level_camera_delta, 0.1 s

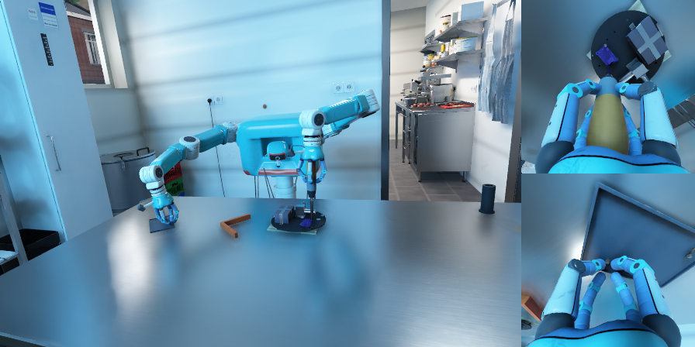R -421 465 1177, 16 98 8, 4 -8 100, 16, tips 0 -14 123, 15 0 123, 0 15 123, -14 0 123. L 156 306 1050, -6 100 -4, -95 -4 32, 26, tips 0 22 122, 19 0 122, 0 -18 122, -18 0 122. Base. Camera 483, -2 24 97, 100 9 0

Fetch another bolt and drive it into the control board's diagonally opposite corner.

R500502500500500500501t500499501i500500500m500501500r499500500 L500500500500500500485t500473483i459493463m500541463r540492467 B500500500
